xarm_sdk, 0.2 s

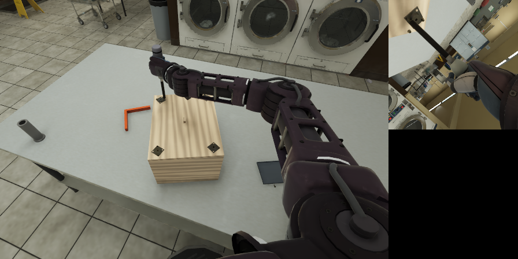R 710 -198 339, 86 -50 -8, 48 86 -13, 0, tips 30 53 86, 17 30 59, 5 29 59, -8 25 55, -18 24 54. Base. Head -26 51. Camera 120 -36 700, 56 -27 -78, -44 -90 0
arm.set_servo_cartesian([710.4, -198.0, 339.4, -120.4, 81.2, -150.0])
arm.set_gripper_position(0)
arm.move_thumb(29.6, 53.4, 86.1)
arm.move_index(16.8, 30.0, 58.9)
arm.move_middle(4.6, 28.6, 58.9)
arm.move_ring(-7.5, 25.4, 55.2)
arm.move_little(-18.0, 24.4, 53.7)
base.move(0.0, 0.0, 0.0)
head.move(-25.8, 51.4)

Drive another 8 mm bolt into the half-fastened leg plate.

arm.set_servo_cartesian([710.6, -198.7, 338.4, -121.6, 81.2, -151.2])
arm.move_thumb(28.4, 55.6, 85.2)
arm.move_index(18.3, 39.0, 45.9)
arm.move_middle(4.1, 37.5, 49.3)
arm.move_ring(-9.4, 35.4, 45.2)
arm.move_little(-18.5, 33.6, 39.8)
base.move(-0.2, -0.1, 0.0)
head.move(-25.7, 51.4)
